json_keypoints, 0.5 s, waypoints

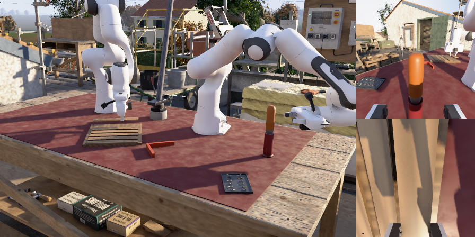R 269 -37 820, -1 1 -100, -78 -63 0, 33. L 157 807 930, 61 -79 -1, -79 -61 1, 70. Camera 1625 1195 1341, -80 -52 -28, -55 84 1
{"right": {"points": [270.0, -38.5, 939.5, 290.0, -20.7, 819.5, 248.4, -54.1, 819.5]}, "left": {"points": [83.6, 902.3, 930.9, 120.9, 779.6, 930.3, 192.5, 834.6, 929.0]}}

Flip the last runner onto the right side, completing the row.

{"right": {"points": [270.1, -38.4, 939.7, 277.1, -31.1, 819.7, 261.5, -43.6, 819.7]}, "left": {"points": [82.1, 903.3, 923.3, 120.8, 781.0, 922.7, 191.8, 836.9, 922.8]}}
